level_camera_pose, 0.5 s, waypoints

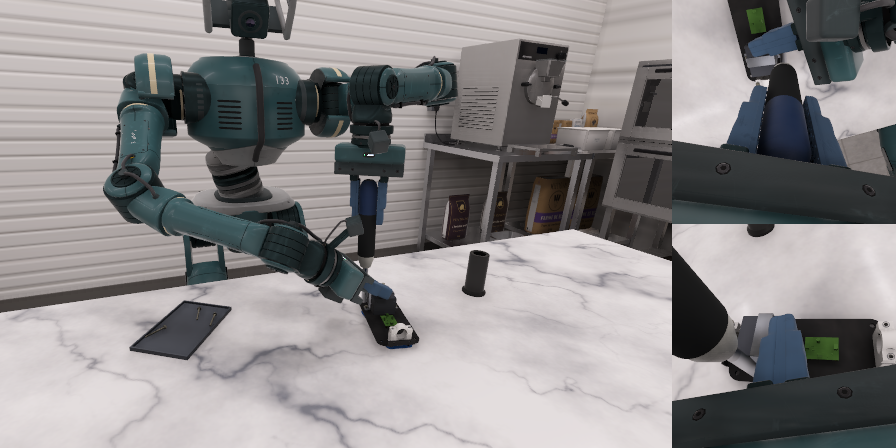R 96 318 608, 79 50 35, 40 0 -92, 0. L 61 185 625, 2 100 -1, -98 2 19, 31. Base. Camera 373, 1 31 95, 100 -4 0
R524580402579550535540500408000 L515546406502600499402502519031 B500500500

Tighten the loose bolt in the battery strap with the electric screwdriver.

R524579402 L516549407502600499402502519001
